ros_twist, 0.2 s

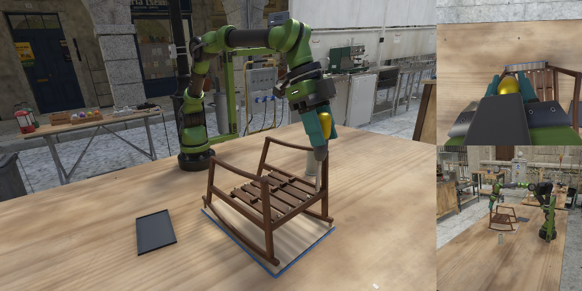R 572 81 248, 36 7 -93, 18 -98 -1, 39. Camera 871 -317 416, -84 41 -35, 47 88 -9

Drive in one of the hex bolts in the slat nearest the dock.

twist: {linear: {x: 0.000, y: 0.000, z: -0.021}, angular: {x: 0.00, y: 0.00, z: 0.00}}
gripper: {position: 0.029}
